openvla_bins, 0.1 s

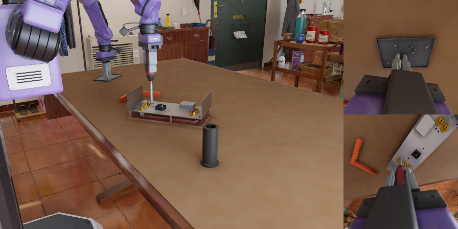R -77 -167 1105, 1 94 35, 44 31 -84, 28. L -349 -219 1653, 0 93 36, 55 -30 78, 7. Base. Camera 1155, -2 -94 -35

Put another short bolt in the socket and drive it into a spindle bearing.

128 125 127 128 128 128 0 128 128 128 128 128 128 23 128 128 128
